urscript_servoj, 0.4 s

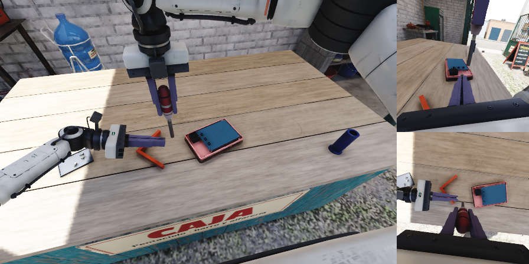R joints 108 5 -101 68 -70 88 61, 510 1 246, 0 -1 -100, 0 -100 1, 30. L joints 50 35 -67 67 -42 59 -79, 521 42 91, 0 -95 -32, -96 -9 28, 3. Torso joints 354. Base. Camera 146 -15 559, 64 -13 -76, -20 -98 0
servoj([1.8784, 0.0947, -1.7664, 1.1917, -1.2259, 1.5390, 1.0593]) # right
rq_move(195) # right
servoj([0.8737, 0.6187, -1.1639, 1.1651, -0.7361, 1.0278, -1.3702]) # left
rq_move(249) # left
set_torso([0.354])
set_base([0.000, 0.000, 0.0000])

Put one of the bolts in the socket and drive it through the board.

servoj([1.8795, 0.0948, -1.7657, 1.1918, -1.2251, 1.5401, 1.0595]) # right
rq_move(254) # right
servoj([0.8032, 0.5296, -1.0784, 1.0965, -0.7343, 1.0538, -1.6959]) # left
rq_move(255) # left
set_base([0.000, 0.000, -0.0002])
